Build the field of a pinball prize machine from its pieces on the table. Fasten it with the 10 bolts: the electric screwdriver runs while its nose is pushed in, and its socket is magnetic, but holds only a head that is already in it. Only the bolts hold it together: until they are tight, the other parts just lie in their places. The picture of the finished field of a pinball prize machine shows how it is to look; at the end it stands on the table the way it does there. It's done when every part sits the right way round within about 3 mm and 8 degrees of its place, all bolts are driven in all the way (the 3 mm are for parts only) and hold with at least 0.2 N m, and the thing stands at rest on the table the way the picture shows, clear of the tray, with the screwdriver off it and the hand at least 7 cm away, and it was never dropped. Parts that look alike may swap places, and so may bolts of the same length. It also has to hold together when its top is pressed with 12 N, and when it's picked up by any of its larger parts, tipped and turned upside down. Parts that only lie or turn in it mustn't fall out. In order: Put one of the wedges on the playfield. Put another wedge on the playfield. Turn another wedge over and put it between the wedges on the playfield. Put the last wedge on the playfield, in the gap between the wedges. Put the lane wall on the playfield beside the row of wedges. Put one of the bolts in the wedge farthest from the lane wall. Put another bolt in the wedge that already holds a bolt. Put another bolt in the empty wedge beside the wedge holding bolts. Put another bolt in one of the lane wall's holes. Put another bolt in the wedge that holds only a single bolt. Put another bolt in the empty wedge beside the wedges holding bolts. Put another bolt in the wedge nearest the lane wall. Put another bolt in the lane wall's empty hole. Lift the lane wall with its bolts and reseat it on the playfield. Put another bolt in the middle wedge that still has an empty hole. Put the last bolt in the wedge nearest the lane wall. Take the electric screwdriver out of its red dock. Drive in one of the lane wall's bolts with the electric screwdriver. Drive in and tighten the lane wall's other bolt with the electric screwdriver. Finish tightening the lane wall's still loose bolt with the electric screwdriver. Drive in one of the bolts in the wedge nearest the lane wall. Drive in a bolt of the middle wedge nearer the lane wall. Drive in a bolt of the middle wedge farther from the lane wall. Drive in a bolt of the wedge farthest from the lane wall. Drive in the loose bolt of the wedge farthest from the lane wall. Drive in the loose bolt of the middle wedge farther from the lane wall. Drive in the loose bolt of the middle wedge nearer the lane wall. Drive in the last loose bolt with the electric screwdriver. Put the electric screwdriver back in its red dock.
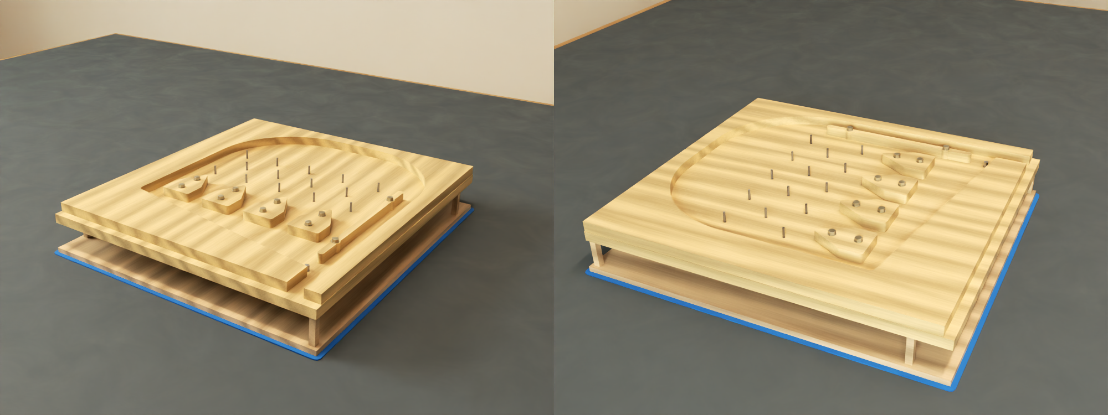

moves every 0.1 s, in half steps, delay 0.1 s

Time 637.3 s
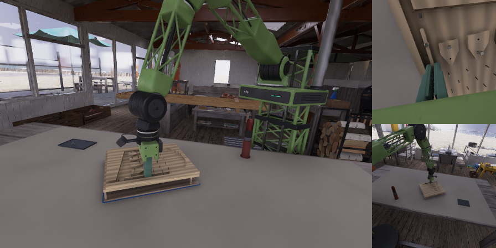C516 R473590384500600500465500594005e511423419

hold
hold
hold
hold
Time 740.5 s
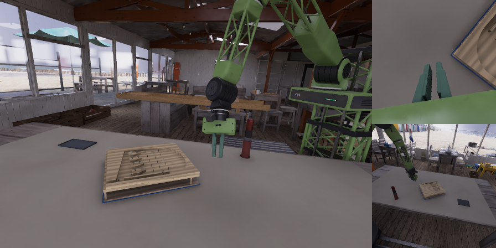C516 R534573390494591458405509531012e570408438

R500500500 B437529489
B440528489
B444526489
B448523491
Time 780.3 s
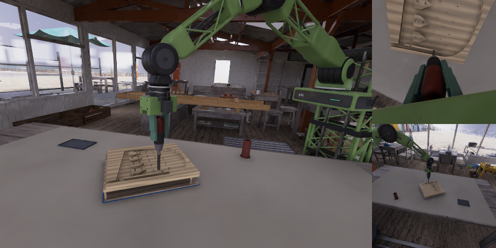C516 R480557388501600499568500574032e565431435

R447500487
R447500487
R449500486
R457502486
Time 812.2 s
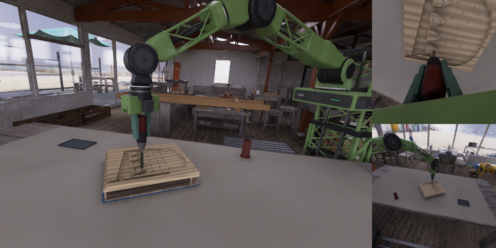C516 R466557391501600499568500574032e559443439

R499504502
R500506500
R500510500
R500512500
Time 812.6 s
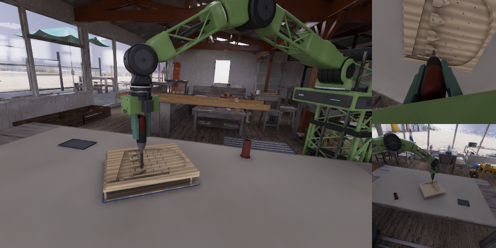C516 R466558391501600499568501574032e559443439

R500512500
hold
R499510502
R499510502
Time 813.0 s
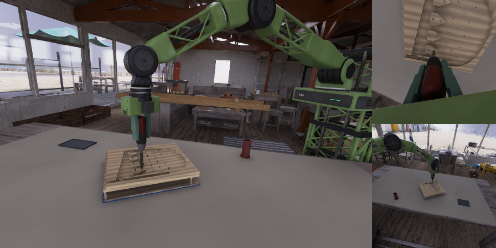C516 R466558391500600499568501574032e559444439

hold
hold
hold
R501508498
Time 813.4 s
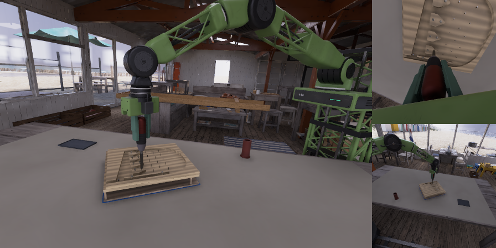C516 R466559391501600499568500574032e559444439

hold
hold
R500508500
hold
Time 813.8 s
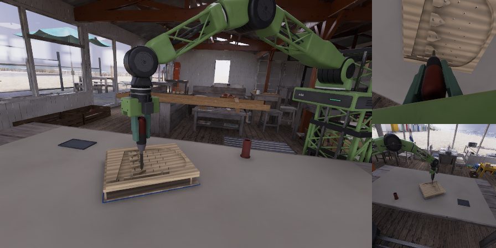C516 R466559391500600499568500574032e559444438

hold
hold
hold
R500508500
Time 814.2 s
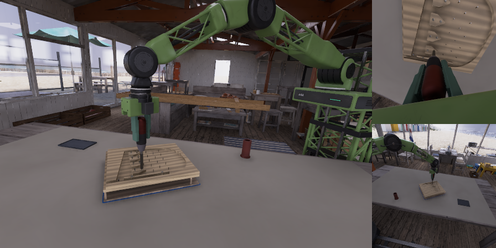C516 R466559391500600499568500574032e559444439

hold
hold
hold
hold
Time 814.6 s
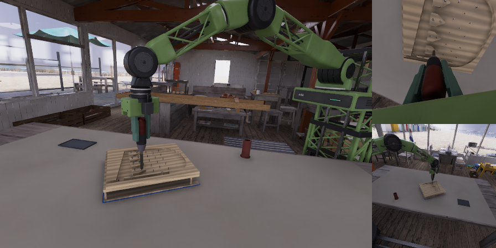C516 R466559391500600499568501574032e559445439

R500508500
hold
hold
R501508498
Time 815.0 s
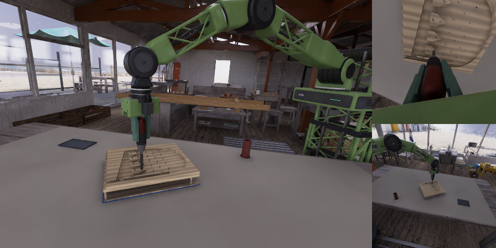C516 R466559391500600499568501574032e559445439

hold
hold
R500508500
hold
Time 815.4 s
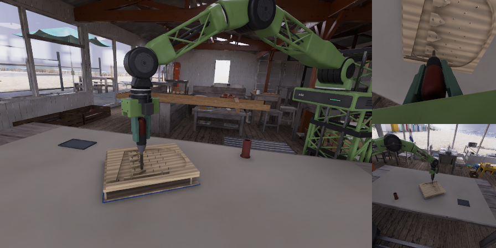C516 R466559391500600499568500574032e559445438

hold
hold
hold
R500508500
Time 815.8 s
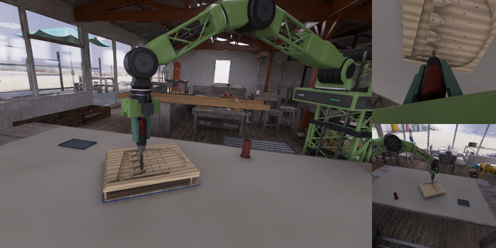C516 R466560391500600499568500574032e559445439

hold
hold
hold
R500508500
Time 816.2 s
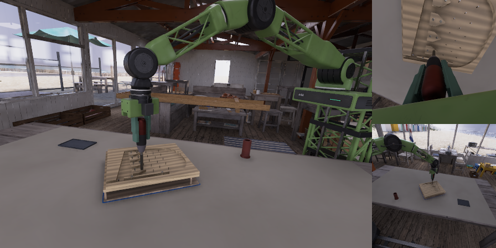C516 R466560391500600499568501574032e559445439

hold
hold
hold
R501508498
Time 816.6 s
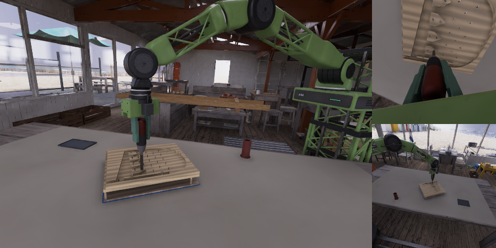C516 R466560391500600499568501574032e559445439

hold
hold
hold
hold
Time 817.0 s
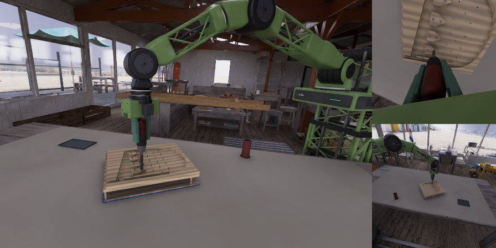C516 R466560391500600499567500574032e559445438

hold
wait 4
R500502500
R500496500
R500490500
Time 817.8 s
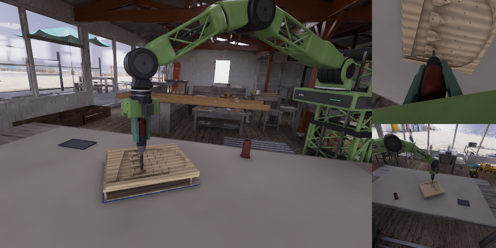C516 R466560391501600499568500574032e559445438

R500486500
R499482502
R498482503
R495490508
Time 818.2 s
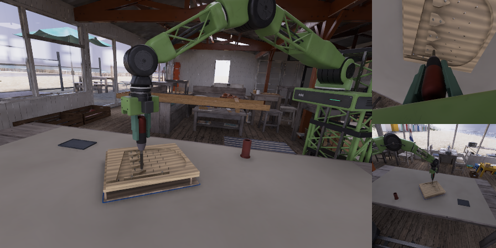C516 R466557391501600499568501574032e559443439

R489492517
R484492528
R478496534
R480500530
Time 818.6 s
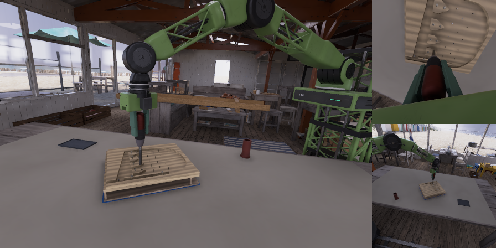C516 R464556395501600499568500574032e558443441

R485502523
R491500513
hold
hold
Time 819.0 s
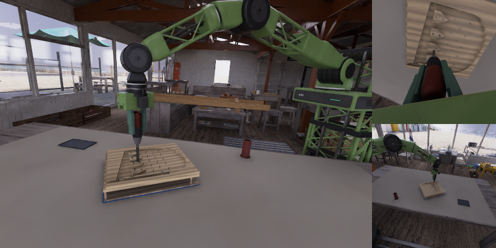C516 R461556400501600499568500574032e556444444

hold
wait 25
R501498503
R502498504
R503498507
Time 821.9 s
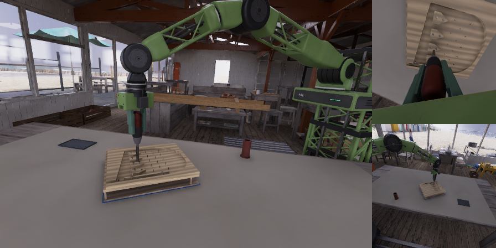C516 R461556400501600499568500574032e556444444

R503500507
R503500509
R503500509
R505498508
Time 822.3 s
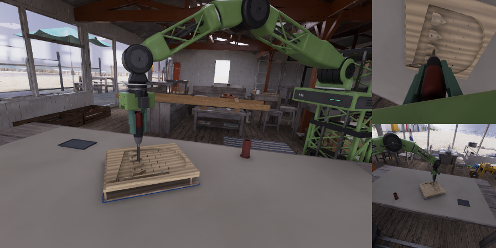C516 R461557402500600499568501574032e556443445

hold
hold
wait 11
R500500500
hold
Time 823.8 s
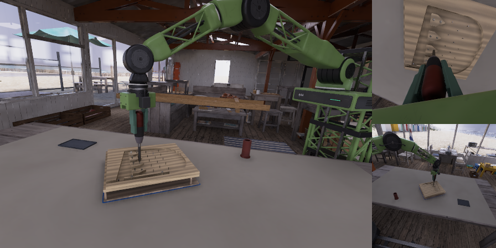C516 R462557403501600499568500574032e556442446

R500502500
R500502500
R502502501
R502502501
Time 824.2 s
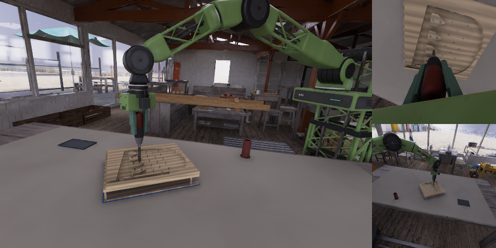C516 R462557403501600499568500574032e556442446

R503502499
R501504498
R500504500
R500508500
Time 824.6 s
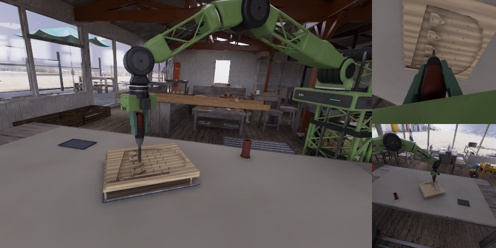C516 R462558403500600499568500574032e556442445

R500510500
R500510500
hold
hold
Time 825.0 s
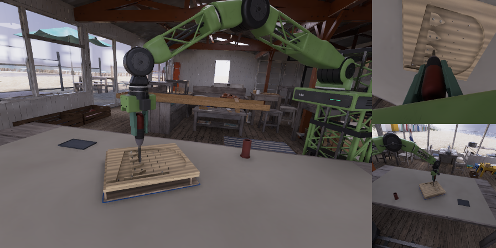C516 R462558403501600499568500574032e556443445

R500508500
hold
hold
R500508500
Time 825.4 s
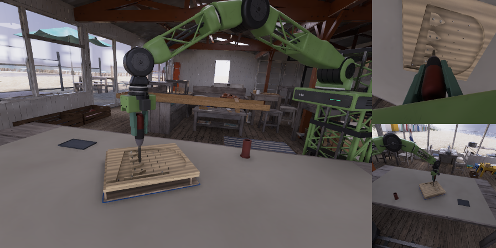C516 R462559403501600499568500574032e556443445

hold
hold
R500508500
hold
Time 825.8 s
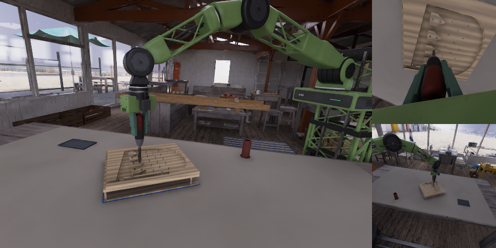C516 R462559403501600499568500574032e556443445

hold
R500508500
hold
hold
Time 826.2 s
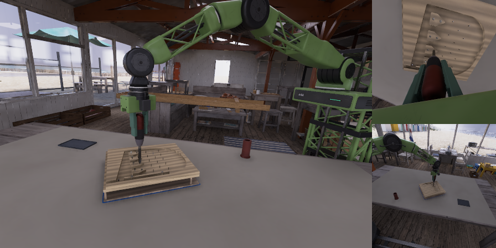C516 R462559403501600499568500574032e556443445

R500508500
hold
hold
R500508500
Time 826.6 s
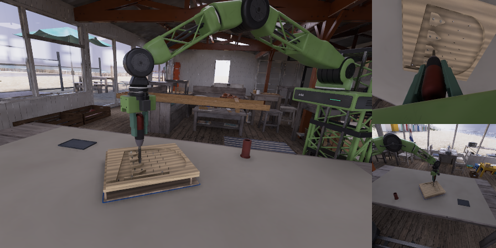C516 R462559403501600499568500574032e556443445

hold
R500508500
hold
R500508500
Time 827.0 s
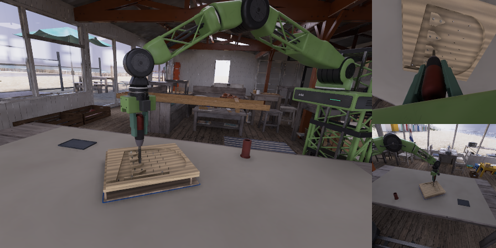C516 R462559403501600499568500574032e556443445

hold
R500508500
hold
R502508501
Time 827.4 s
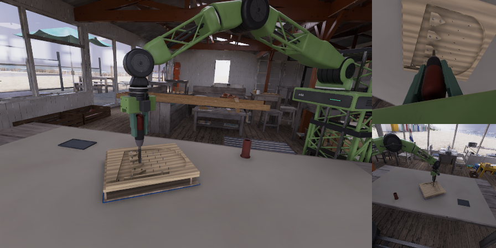C516 R462559403501600499568500574032e556444445

hold
R500508500
hold
hold
